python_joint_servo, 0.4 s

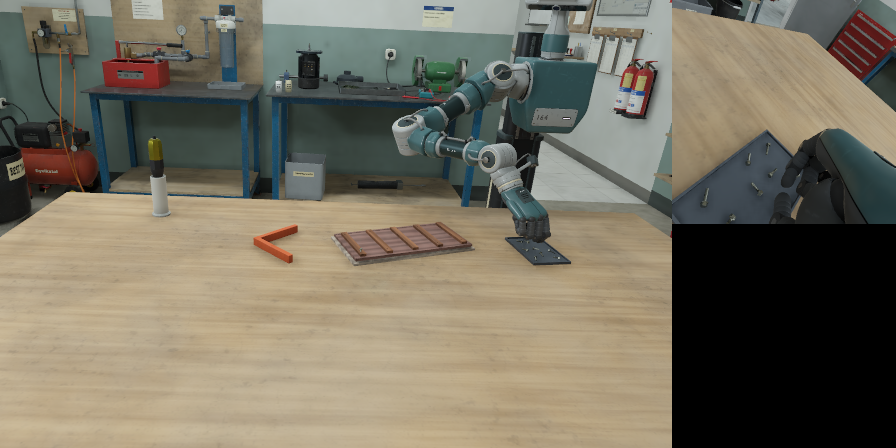R joints 39 56 -47 103 64 -53 12, 558 -187 28, 0 14 -99, 90 43 6, 0, tips 18 36 106, 19 58 107, 7 44 74, -10 40 66, -21 39 59. Torso joints 610. Base. Camera 1683 -706 527, -92 3 -38, 2 100 4
arm.servo_j([0.686, 0.981, -0.816, 1.793, 1.113, -0.920, 0.214])
arm.gripper.move(0.000)
arm.move_thumb(0.018, 0.036, 0.106)
arm.move_index(0.019, 0.058, 0.107)
arm.move_middle(0.007, 0.044, 0.074)
arm.move_ring(-0.010, 0.040, 0.066)
arm.move_little(-0.021, 0.039, 0.059)
torso.move(0.610)
base.move(0.000, 0.000, 0.000)

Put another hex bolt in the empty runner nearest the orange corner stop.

arm.servo_j([0.675, 0.972, -0.841, 1.787, 1.100, -0.880, 0.253])
arm.move_index(0.019, 0.058, 0.108)
